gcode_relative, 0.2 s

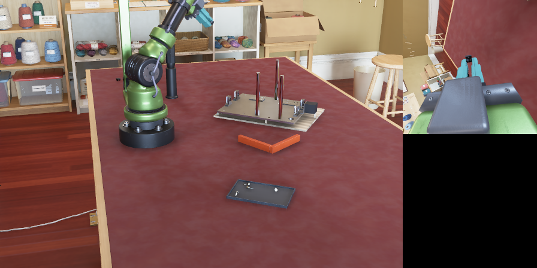R 304 466 265, 67 23 -71, -48 -59 -64, 12. Camera -162 -1522 617, 20 91 -37, 98 -22 -1

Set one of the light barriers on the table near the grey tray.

G91 G1 X37.0 Y-26.0 Z9.5 A-4.5 B-10.2 C2.6 S6.3
